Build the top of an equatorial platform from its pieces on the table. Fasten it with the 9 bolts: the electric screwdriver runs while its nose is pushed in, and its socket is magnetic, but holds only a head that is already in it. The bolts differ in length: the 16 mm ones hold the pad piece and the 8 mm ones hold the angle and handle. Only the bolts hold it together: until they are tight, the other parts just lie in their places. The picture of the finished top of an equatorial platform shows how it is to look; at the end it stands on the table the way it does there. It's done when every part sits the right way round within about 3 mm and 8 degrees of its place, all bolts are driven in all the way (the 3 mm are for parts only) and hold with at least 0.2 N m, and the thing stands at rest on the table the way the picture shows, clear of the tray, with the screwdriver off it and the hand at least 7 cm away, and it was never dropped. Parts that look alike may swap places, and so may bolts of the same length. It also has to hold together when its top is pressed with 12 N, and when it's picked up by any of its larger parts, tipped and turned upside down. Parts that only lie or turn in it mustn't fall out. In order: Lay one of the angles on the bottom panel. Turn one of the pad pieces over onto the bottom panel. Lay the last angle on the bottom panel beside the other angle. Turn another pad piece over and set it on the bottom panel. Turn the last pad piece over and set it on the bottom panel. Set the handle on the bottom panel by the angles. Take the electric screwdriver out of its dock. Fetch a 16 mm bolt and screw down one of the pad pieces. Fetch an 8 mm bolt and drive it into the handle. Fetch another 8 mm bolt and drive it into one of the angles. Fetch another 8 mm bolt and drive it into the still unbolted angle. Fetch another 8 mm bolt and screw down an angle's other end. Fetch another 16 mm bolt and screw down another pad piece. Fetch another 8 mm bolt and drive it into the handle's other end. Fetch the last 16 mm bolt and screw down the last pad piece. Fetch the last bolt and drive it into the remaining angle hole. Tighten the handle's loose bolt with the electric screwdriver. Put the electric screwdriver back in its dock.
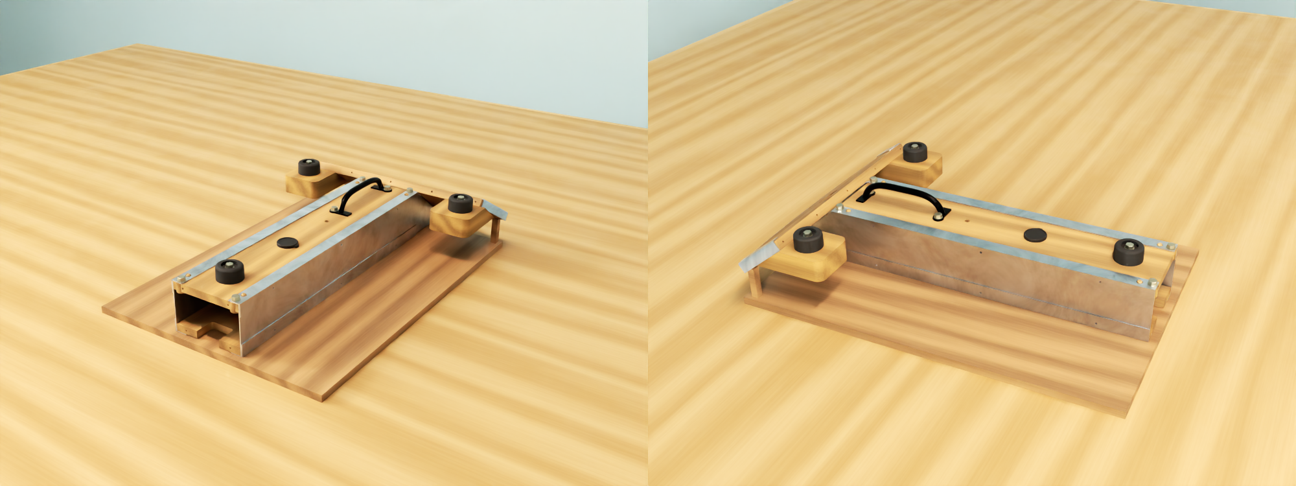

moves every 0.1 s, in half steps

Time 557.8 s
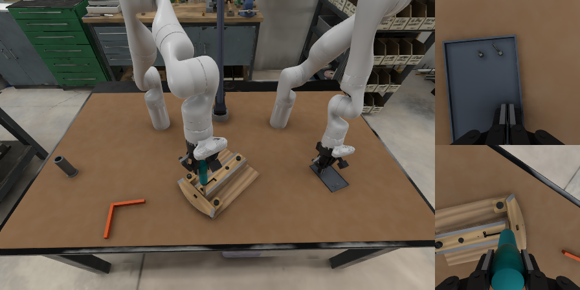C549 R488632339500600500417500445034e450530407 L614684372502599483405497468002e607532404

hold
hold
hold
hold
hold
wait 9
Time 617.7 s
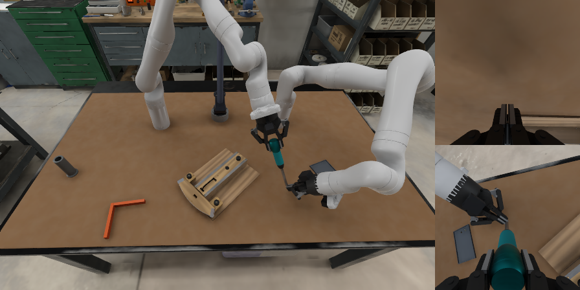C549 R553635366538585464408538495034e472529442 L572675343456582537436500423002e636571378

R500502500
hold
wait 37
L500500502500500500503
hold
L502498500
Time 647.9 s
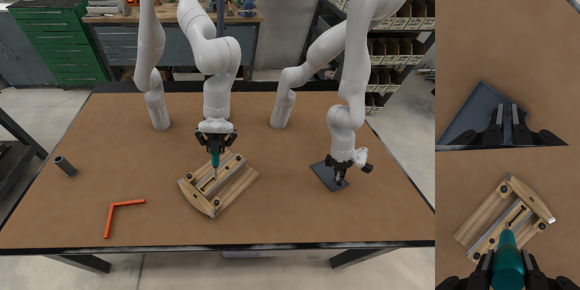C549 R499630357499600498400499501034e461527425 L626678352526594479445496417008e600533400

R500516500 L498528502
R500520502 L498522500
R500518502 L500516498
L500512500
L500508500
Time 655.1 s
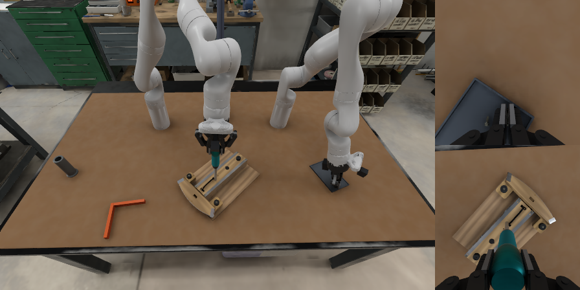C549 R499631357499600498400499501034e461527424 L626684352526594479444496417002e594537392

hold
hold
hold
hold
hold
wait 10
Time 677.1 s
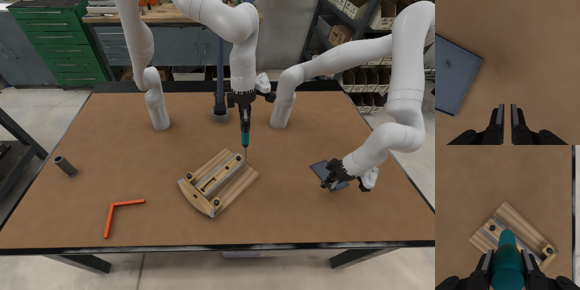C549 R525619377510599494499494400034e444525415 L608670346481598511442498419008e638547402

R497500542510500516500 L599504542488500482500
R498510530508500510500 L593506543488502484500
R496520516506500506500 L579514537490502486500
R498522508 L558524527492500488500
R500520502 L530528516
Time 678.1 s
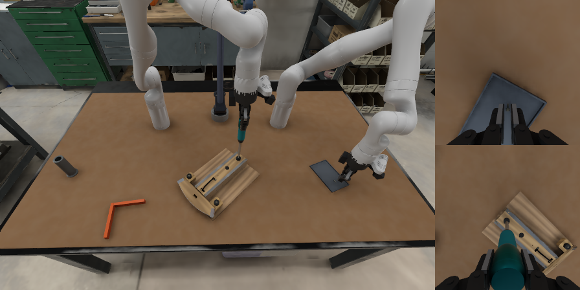C549 R524624384502600500499500400034e449527413 L631678357495600501441497419008e641543412

hold
hold
hold
hold
hold
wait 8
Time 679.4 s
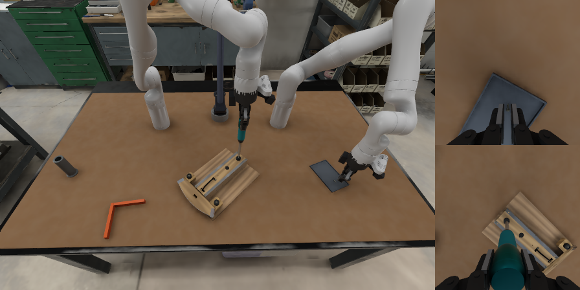C549 R524624384502600500499500400034e449527413 L631678357495600501441498419008e641542412

hold
hold
hold
hold
hold
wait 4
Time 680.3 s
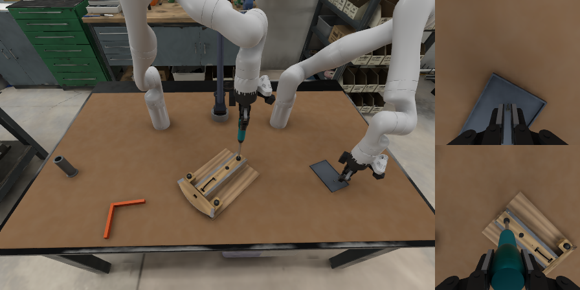C549 R524624384502600500499500400034e449527413 L631678357495600501441498419008e641542412

hold
hold
hold
hold
hold
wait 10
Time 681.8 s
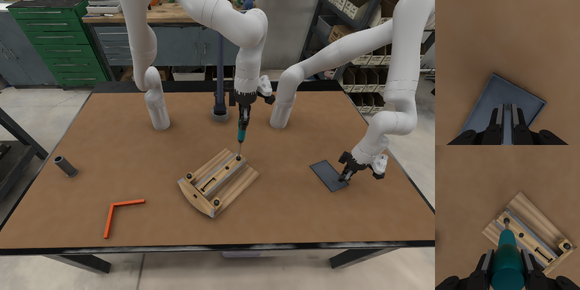C549 R524624384502600500499500400034e449527413 L631678357495600501441498419008e641542412

hold
hold
hold
hold
hold
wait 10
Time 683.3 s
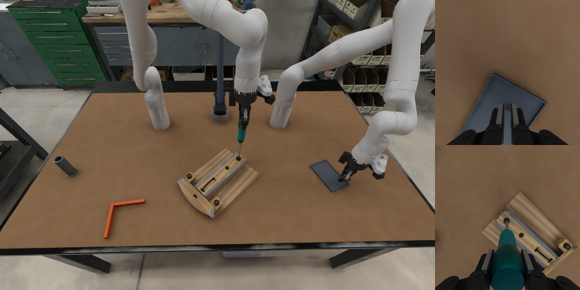C549 R524624384502600500499500400034e449527413 L631678357495600501441498419008e641542412

hold
hold
hold
hold
hold
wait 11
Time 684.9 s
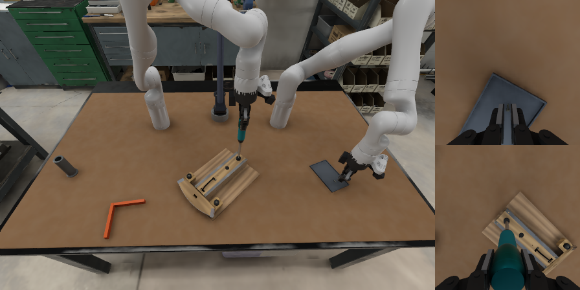C549 R524624384502600500499500400034e449527413 L631678357495600501441498419008e641542412

hold
hold
hold
hold
hold
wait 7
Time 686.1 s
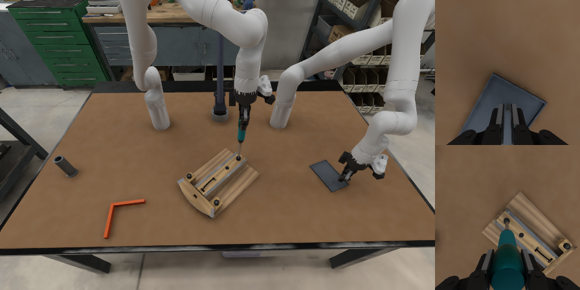C549 R524624384502600500499500400034e449527413 L631678357495600501441498419008e641542412

hold
hold
hold
hold
hold
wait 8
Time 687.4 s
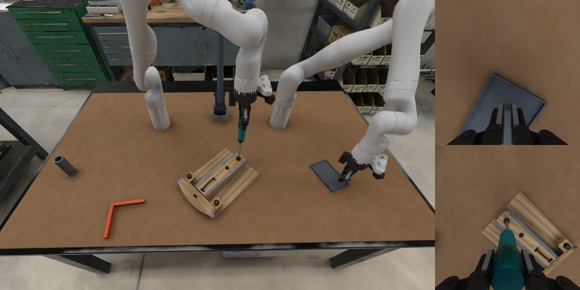C549 R524624384502600500499500400034e449527413 L631678357495600501441498419008e641542412

hold
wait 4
L500502500
R500500502 L498514500
R502500502 L498524500
R502500502 L498524500
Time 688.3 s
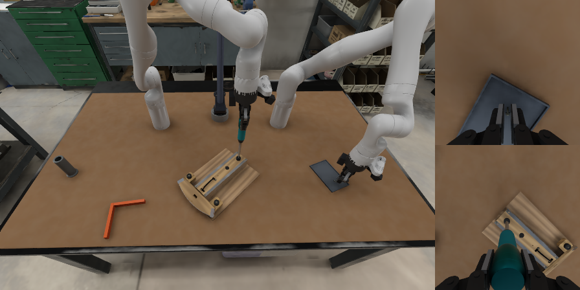C549 R524624384502600500499500400034e449527413 L631682357495600501441498419008e642544410

L500518498
L498516500
L500512502
hold
hold
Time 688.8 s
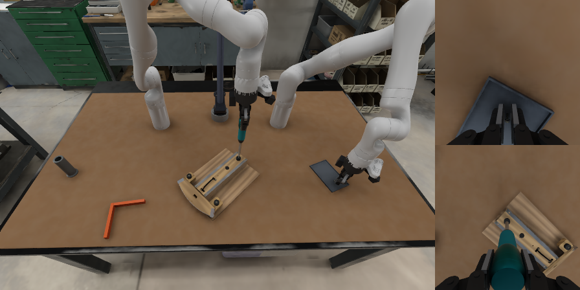C549 R524625384502600500499500400034e449527413 L630685357495600501441498419008e642546408

L500500500
hold
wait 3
R500500500
R500502500
R500502500
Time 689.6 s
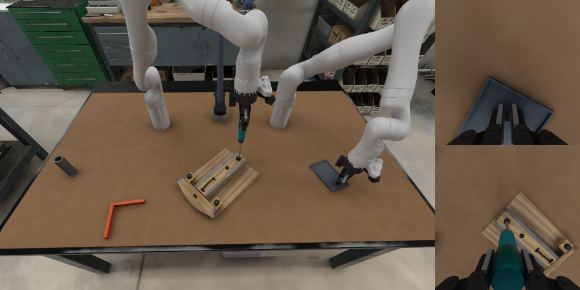C549 R524625384502600500499500400034e449527413 L630685357495600501441498419008e642546408

R500502500
R500502500
R500504500
hold
R500502500
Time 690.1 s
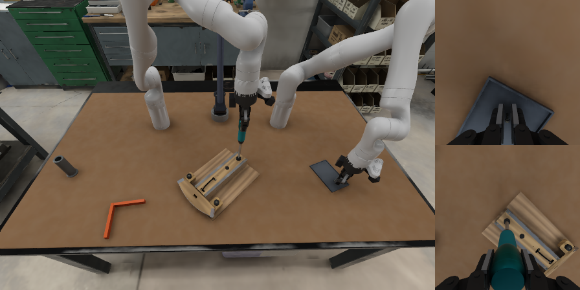C549 R524626384502600500499500400034e449527413 L630685357495600501441498419008e642546408

hold
R500502500
R500502500
R498502500
R500500500
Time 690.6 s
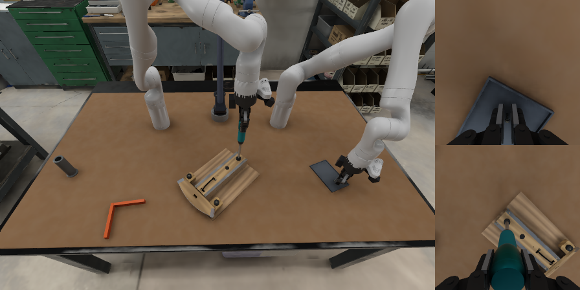C549 R524627384502600500499500400034e450527412 L630685357495600501441498419008e642546408

R500498500
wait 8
R500500500
R500504500
hold
R500502500
hold
hold
hold
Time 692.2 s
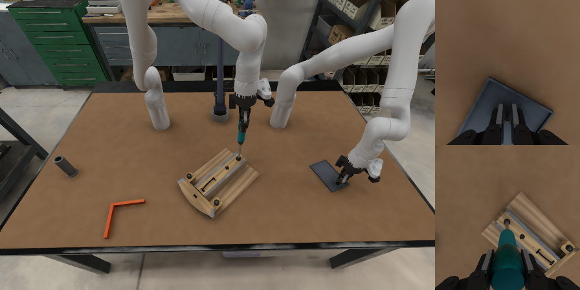C549 R524627384502600500499500400034e450527412 L630685357495600501441498419008e642546408

hold
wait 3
L500504500
R498500500 L500506500
L498506500
R496500500
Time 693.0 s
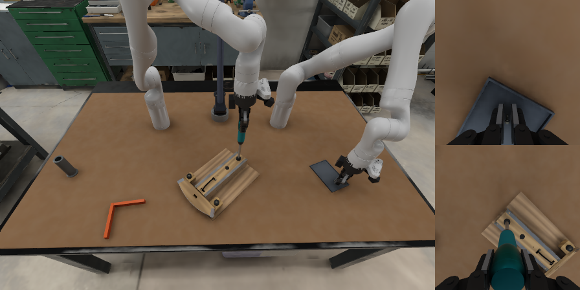C549 R524627384502600500499500400034e449527413 L631685357495600501441498419008e642546408

hold
L500504500500502500495
hold
hold
hold
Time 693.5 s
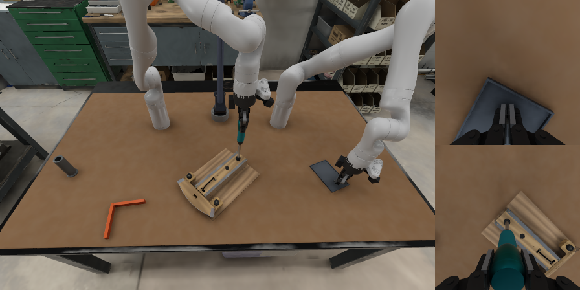C549 R524627384502600500499500400034e449527413 L630685356495600501440497420002e642546408

hold
hold
hold
hold
hold
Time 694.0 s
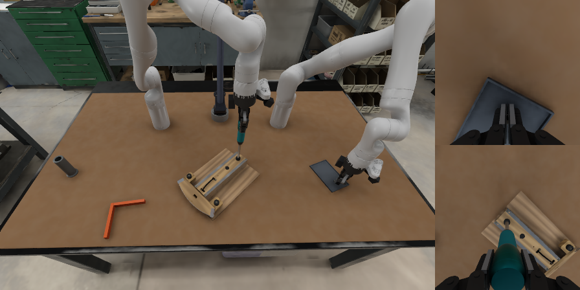C549 R524627384502600500499500400034e449527413 L630685356495600501440497420002e642546408

hold
hold
hold
hold
hold
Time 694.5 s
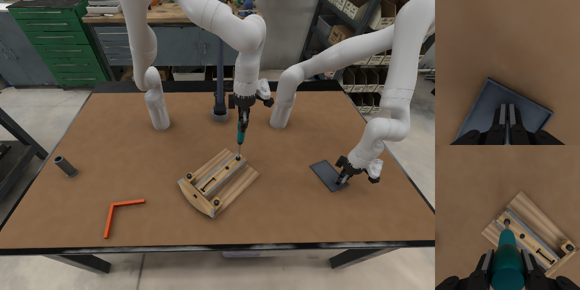C549 R524627384502600500499500400034e449527413 L630685356495600501440497420002e642546408

hold
hold
hold
hold
hold
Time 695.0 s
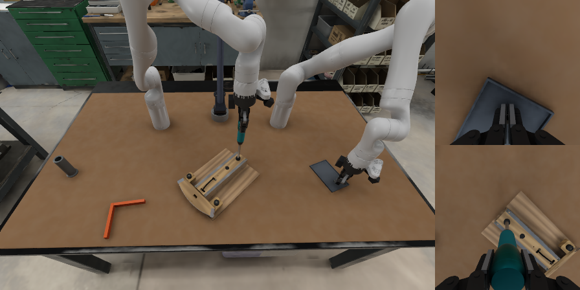C549 R524627384502600500499500400034e449527413 L630685356495600501440497420002e642546408

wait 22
R500500500
hold
R502500498
hold
hold
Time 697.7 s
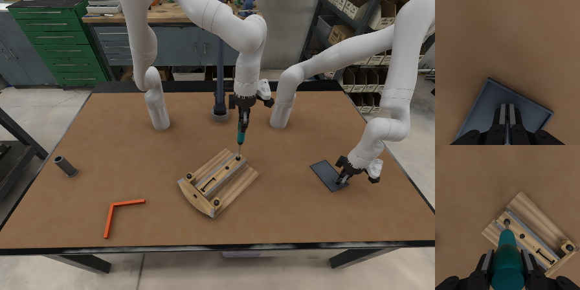C549 R524627384501600501499501400034e450528412 L630685356495600501440497420002e642546408

hold
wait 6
R500508500
R500516500
R500520500
R500522500500500500500
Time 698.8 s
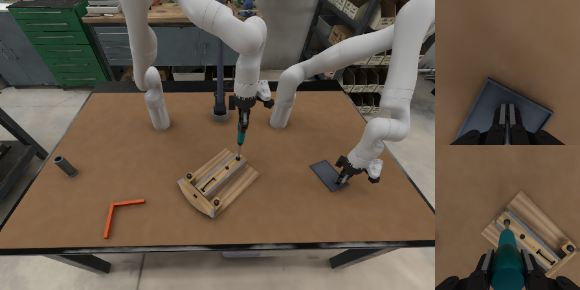C549 R524629384501600500499500400034e450528412 L630685356495600501440497420002e642546408

hold
R500522500
hold
hold
R498522500
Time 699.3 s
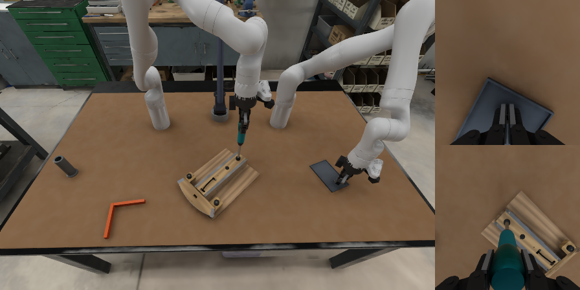C549 R524629384501600500499500400034e450528412 L630685356495600501440497420002e642546408

hold
hold
R498522500
hold
R498522500
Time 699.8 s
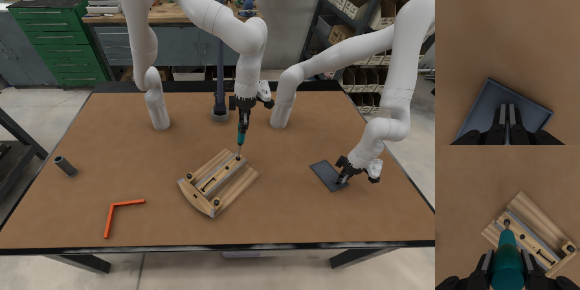C549 R524629384501600501499501400034e450528412 L630685356495600501440497420002e642546408

hold
hold
R498522500
hold
R498524500
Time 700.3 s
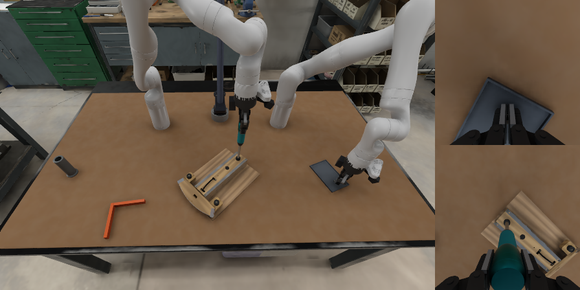C549 R524629384501600501499501400034e450528412 L630685356495600501440497420002e642546408

hold
hold
hold
R498524500
hold
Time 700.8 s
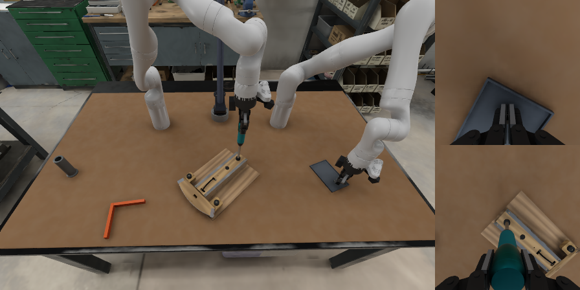C549 R524629384501600501499501400034e450528412 L630685356495600501440497420002e642546408

R500524500
hold
R498524500
hold
R498524500
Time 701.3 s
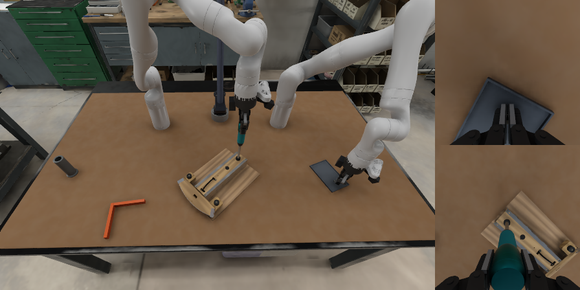C549 R524629384501600501499501400034e450528412 L630685356495600501440497420002e642546408

hold
hold
hold
hold
hold
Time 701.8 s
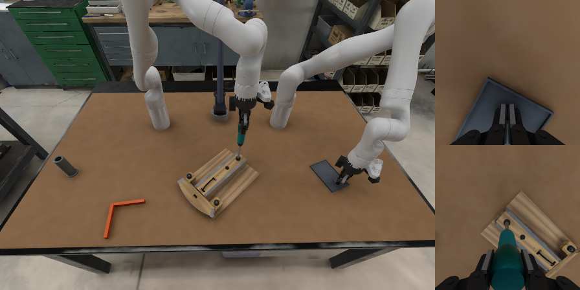C549 R524630384501600500499501400034e451528412 L630685356495600501440497420002e642546408

hold
hold
hold
hold
hold
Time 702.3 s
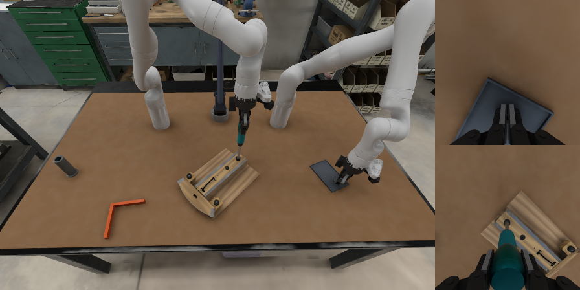C549 R524630384501600501499501400034e451528411 L630685356495600501440497420002e642546408

hold
hold
hold
hold
hold
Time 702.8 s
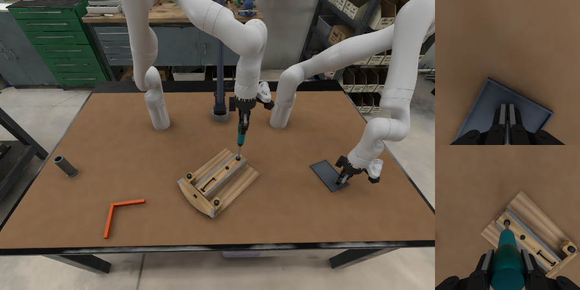C549 R524630384501600501499501400034e451528411 L630685356495600501440497420002e642546408

hold
hold
hold
hold
hold
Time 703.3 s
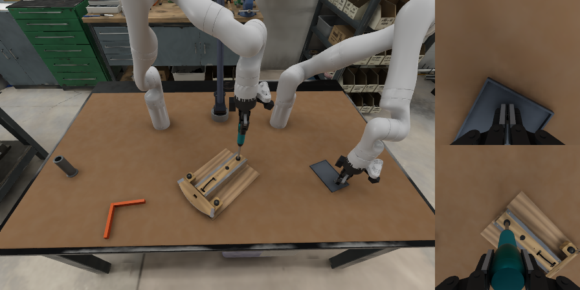C549 R524630384501600500500501400034e450528411 L630685356495600501440497420002e642546408

hold
hold
hold
hold
hold
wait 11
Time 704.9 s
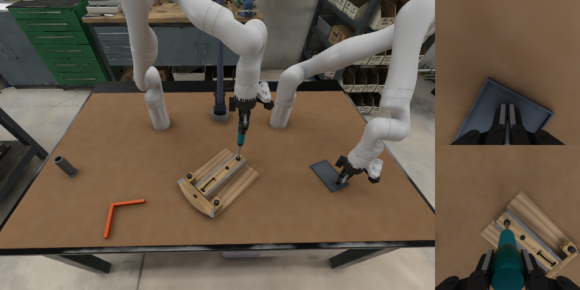C549 R524630384501600500499500400034e450528411 L630685356495600501440497420002e642546408

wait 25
R498512500 L498492502500498500500
R498506500 L496474502
R496500498502500498500 L478458500498492508500
R490500492506500494500 L450456503498484518500
R482504484510500488500 L422470507500474526500
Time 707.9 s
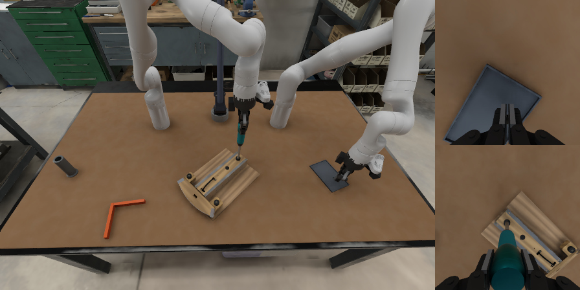C549 R523629383503600502499502400034e449528411 L626678357489599499446493416002e642542413

R476506478514500484500 L406484508503470532500
R472508474516500484500 L400496510505466536500
R470512472516500482500 L396500510507466538500
R470514474516502482500 L394500510509466540500
R472512474516502484500 L394500510509468540500
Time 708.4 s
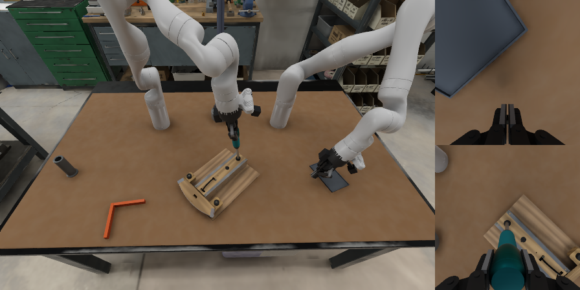C549 R516630377520597517501517401034e435528405 L601676359461592496477486404002e648546415

R476512480512500488500 L396498508511468538500
R484510484508500490500 L398496508515468538500
R488508492506500494500 L406496507515472536500
R494504496 L420498507513478532500
R496500498 L440498505510484524500
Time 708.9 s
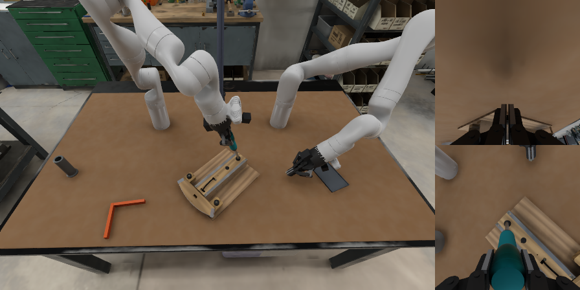C549 R511632373528593524503524403034e428530400 L578676361436576493505495400002e658558412

R498498500 L460498503506488516500
R498494500 L474498502504492510500
R498490500 L484498502504496506500
R500478498 L490500500502498504500
R502466500500500500500
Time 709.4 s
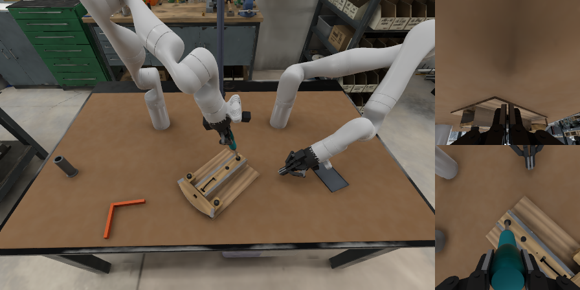C549 R511630373528593524502524403034e428529400 L572676362430571492512500401002e662563411

R510464494500502494500
R520476488496504486500
R528494480494506482500
R536502479492508478500
R540510479492508476500
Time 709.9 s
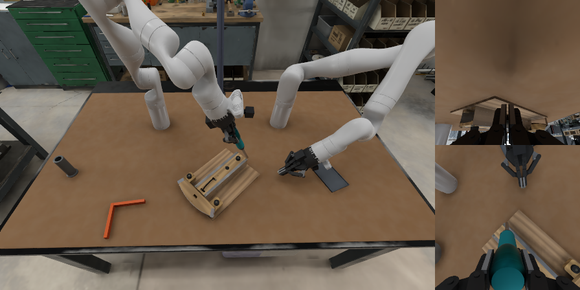C549 R517626369539590518501520402034e426528402 L572676362430571492512500401002e662563411

R542514477492510474500
R542518477492510474500
R540518477492508476500
R538518481492508480500
R534522483494506484500
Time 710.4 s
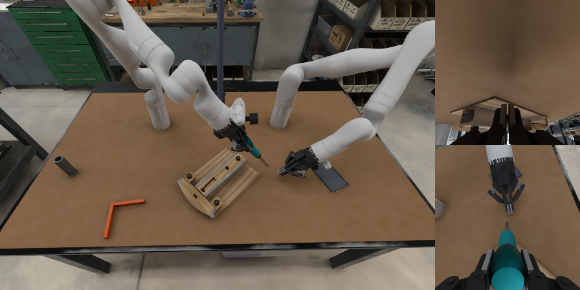C549 R528630364558581508497512401034e422531398 L572676362430571492512500401002e662563411

R528522492496504490500
R522520498
R516514502
R510512502500500498500
hold
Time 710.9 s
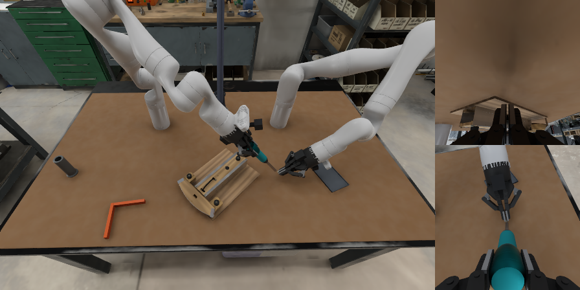C549 R533635362562578505495510401034e423534393 L572676362430571492512500401002e662563411

hold
hold
R500498500
hold
hold
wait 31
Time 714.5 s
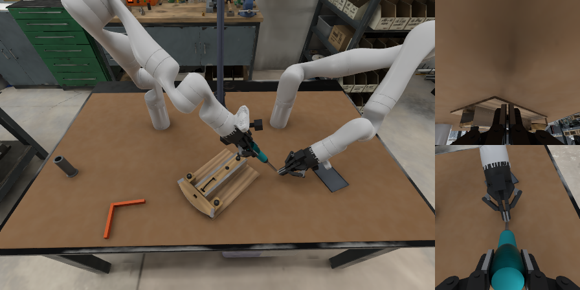C549 R533636363562578505495510401034e423534393 L572676362430571492512500401002e662563411

R504502500
R510506500
R512508500
R510506500
R508506500 L502498500
